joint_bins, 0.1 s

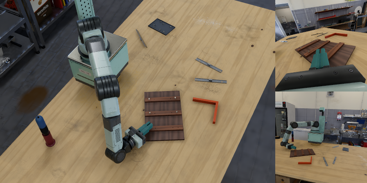R joints 43 87 -6 73 62 100 14, 402 -191 51, 24 97 -8, 97 -24 0, 5. Camera 917 -1001 1465, -37 53 -77, 86 51 -6

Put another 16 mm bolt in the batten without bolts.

128 129 128 127 128 128 128 8
